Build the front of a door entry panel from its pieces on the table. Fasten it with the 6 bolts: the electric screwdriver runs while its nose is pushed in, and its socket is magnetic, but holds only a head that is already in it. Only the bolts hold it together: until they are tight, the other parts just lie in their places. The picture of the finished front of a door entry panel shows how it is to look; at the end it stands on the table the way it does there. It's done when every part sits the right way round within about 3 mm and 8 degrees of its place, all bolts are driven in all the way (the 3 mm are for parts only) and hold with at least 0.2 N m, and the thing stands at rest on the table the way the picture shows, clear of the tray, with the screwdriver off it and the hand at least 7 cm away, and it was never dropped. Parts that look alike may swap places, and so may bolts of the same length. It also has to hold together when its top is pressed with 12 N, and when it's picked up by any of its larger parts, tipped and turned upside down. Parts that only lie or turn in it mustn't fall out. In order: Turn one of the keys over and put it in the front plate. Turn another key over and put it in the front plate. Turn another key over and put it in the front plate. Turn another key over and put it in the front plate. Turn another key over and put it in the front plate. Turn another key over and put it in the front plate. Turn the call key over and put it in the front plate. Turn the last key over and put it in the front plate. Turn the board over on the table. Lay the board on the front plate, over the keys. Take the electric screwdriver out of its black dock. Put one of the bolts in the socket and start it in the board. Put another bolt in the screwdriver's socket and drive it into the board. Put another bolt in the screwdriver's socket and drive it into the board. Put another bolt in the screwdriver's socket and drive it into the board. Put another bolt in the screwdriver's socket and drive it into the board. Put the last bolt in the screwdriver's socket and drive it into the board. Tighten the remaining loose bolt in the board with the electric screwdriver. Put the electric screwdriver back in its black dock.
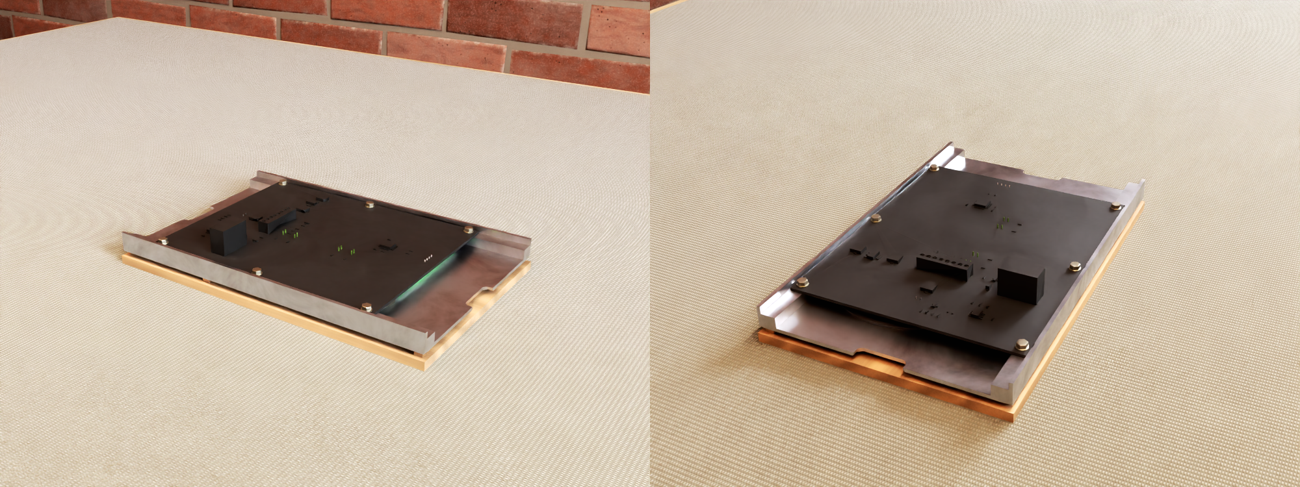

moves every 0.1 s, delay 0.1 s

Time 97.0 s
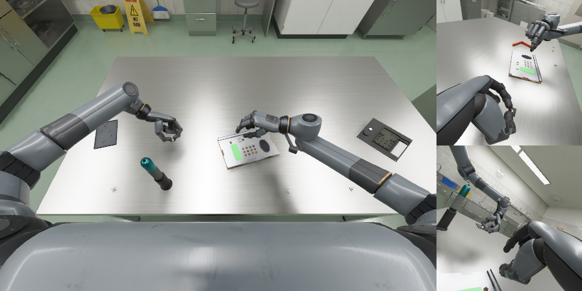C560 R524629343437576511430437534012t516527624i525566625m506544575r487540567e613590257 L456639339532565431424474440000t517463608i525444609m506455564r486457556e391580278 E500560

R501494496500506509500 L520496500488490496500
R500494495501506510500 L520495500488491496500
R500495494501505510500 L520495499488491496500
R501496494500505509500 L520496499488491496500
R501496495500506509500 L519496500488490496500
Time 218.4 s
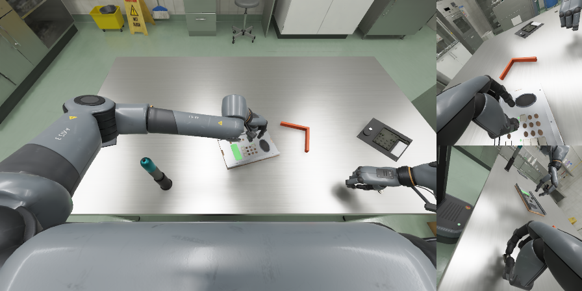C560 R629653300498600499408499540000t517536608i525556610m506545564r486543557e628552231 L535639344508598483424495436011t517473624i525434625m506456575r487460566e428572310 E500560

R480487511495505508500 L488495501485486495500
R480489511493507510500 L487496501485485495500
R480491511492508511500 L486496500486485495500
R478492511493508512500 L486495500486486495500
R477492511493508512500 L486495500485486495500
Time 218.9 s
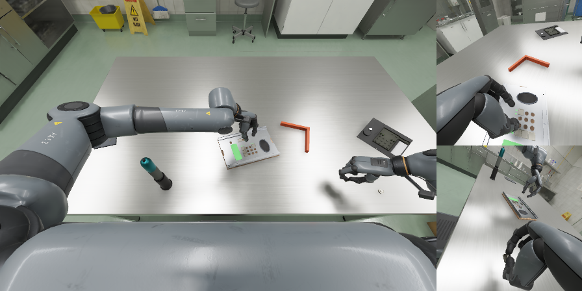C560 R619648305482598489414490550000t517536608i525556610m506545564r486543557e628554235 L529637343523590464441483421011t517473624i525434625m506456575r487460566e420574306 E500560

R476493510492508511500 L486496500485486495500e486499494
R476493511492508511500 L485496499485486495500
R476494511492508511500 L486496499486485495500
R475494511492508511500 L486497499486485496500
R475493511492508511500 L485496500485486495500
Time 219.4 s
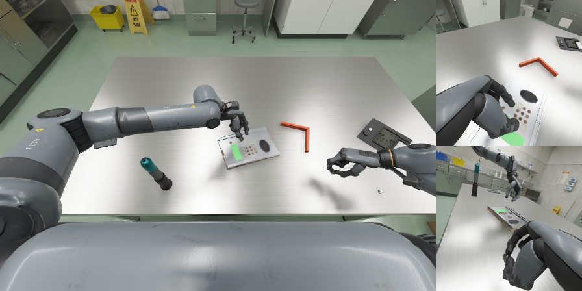C560 R605644310460589479426482565000t517536608i525556610m506545564r486543557e628559237 L522634342544575450461465415011t517473624i525434625m506456575r487460566e412575302 E500560

R474494511492508511500 L485496500485486495500
R474495511492507511500 L485497499485486495500
R473495511492507511500 L485497498486486495500
R472494511492508511500t502505498 L485497498486486495500
R471494510491508511500 L486497499485485495500
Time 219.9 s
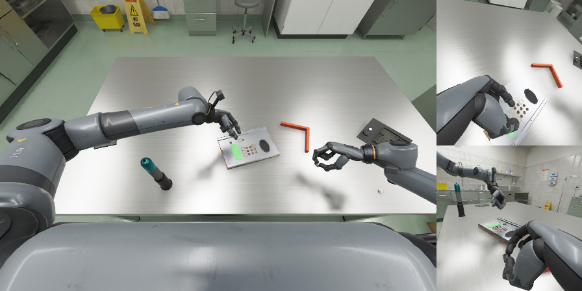C560 R588640316438573472441480578000t517536608i525556610m506545564r486543557e627565240 L514631342566553447481443420011t517473624i525434625m506456575r487460566e404577295 E500560

R471494510491508510500 L486497498485485495500
R470495511491508510500 L485497498486486495500
R470495512491508511500 L485496498486486495500
R470495511491508511500 L485496497485486495500e486496488
R469495511491508510500 L486497497485486495500
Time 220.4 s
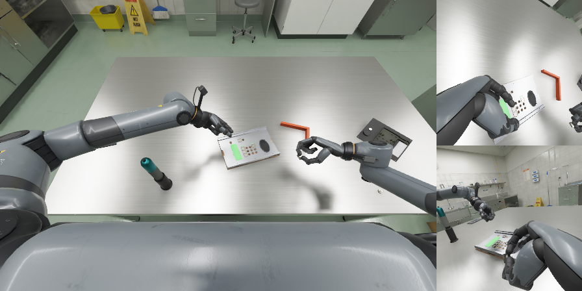C560 R573637322422556471456484588000t517536608i525556610m506545564r486543557e625572241 L508629341582534455494426433011t517473624i525434625m506456575r487460566e397577288 E500560

R468493511491508510500 L487496497486486495500
R468493511490508510500 L487496497486486495500
R466494511490508510500 L487496496486485495500
R464494512490509510500 L488497496485485495500
R463494512490509510500 L490497496486486494500
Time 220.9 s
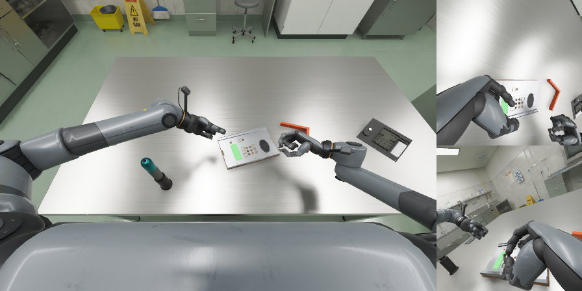C560 R554633328410535475471494596000t517536608i525556610m506545564r486543557e622579243 L502626340595516473502410456011t517473624i525434625m506456575r487460566e390576281 E500560

R463493512490509510500 L491496497487487495500
R461492512489509510500e490520500 L492497498488488496500
R460492512488509510500 L494497498489490496500
R459491513489510509500 L495498498491492497500
R459491512489510508500 L497498498493493497500
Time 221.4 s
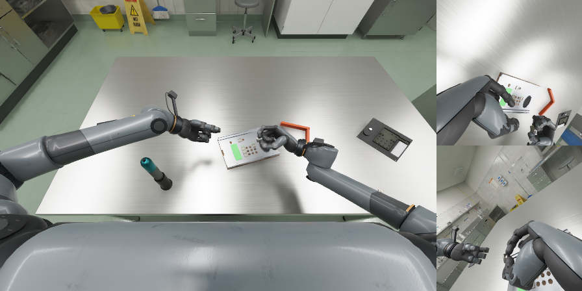C560 R533628335402512486487511599000t517536608i525556610m506545564r486543557e617589244 L497624339600503493502402478011t517473624i525434625m506456575r487460566e386574275 E500560

R462493510490509508500 L498497498495494498500e497495498
R467494508492507506500 L500497498496496499500
R473495506494505504500 L505498498498498499500
R478496504496503502500 L508499499
R482497503
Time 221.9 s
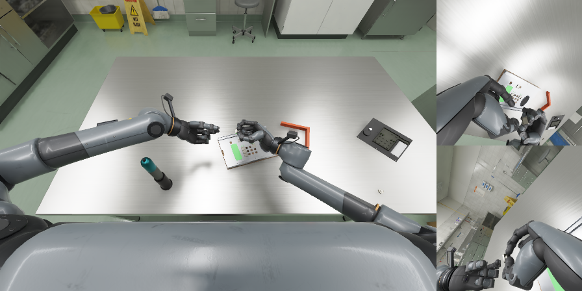C560 R515624340400499498498526597000t517536608i525556610m506545564r486543557e610597246 L498623339600500501500401485011t517473624i525434625m506456575r487460566e386574275 E500560

R486498502
R493500501
R498500500
hold
hold
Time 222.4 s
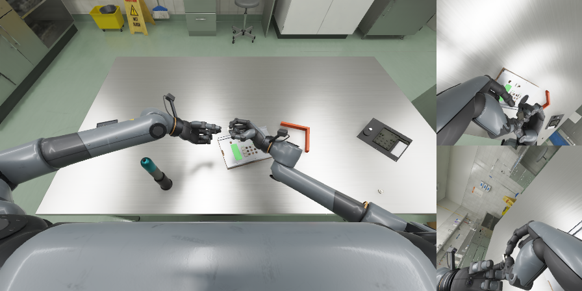C560 R510624340400500498498526596000t517536608i525556610m506545564r486543557e608599248 L499622339600500501500401485011t517473624i525434625m506456575r487460566e386574275 E500560

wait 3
L502500500
L508500500499500500500
L513501500
L515502500499500500500
L513502500499500500500
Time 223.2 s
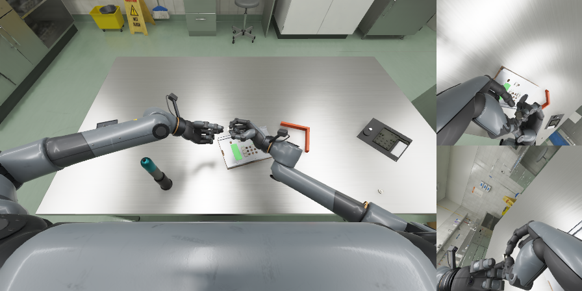C560 R510624340400500498498526596000t517536608i525556610m506545564r486543557e608599248 L503623339600500501500401486011t517473624i525434625m506456575r487460566e388576278 E500560

Rt501505497 L509500500
L506499501
L505500501
L504500500
L502500500
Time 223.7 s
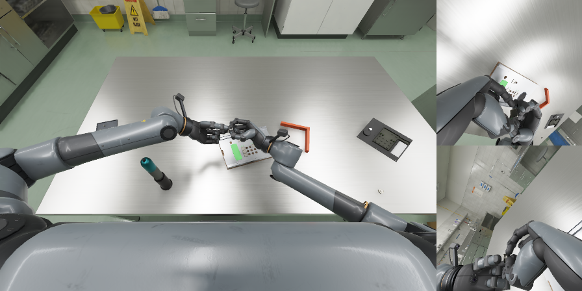C560 R510624340400500498498526596000t517536607i525556609m506545564r486543557e608599248 L507623339600500501500401487011t517473624i525434625m506456575r487460566e390578279 E500560

hold
hold
Rt501505498
Lt500499500i500501500
Lt500494500i499505500
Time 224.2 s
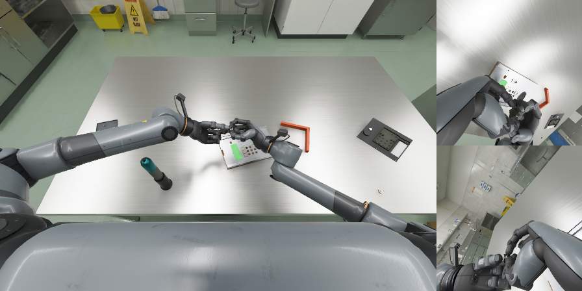C560 R510624340400500498498526596000t517536607i525555609m506545564r486543557e608599248 L507623339600500501500401487011t517473624i525434625m506456575r487460566e390578279 E500560

hold
Lt500495500i499505500
Lt500499500i499504500
Lt501496499i500504499m500500499r500500499
Lt501494498i500504498m500500497r500500497
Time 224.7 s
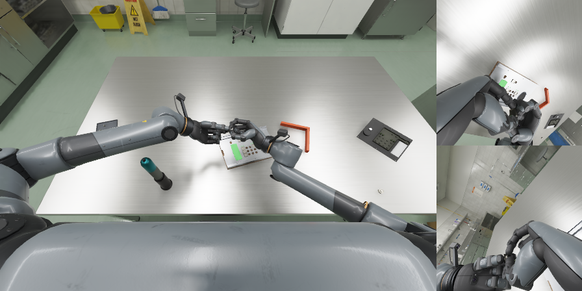C560 R510624340400500498498526596000t517536608i525555609m506545564r486543557e608599248 L507623339600500501500401487003t516468624i525440625m506456574r487460566e390578279 E500560

Lt501492498i500506498
Lm500500497r500500497
Lm500500497r500500497
Lm500500497
Lm500500497r500499498
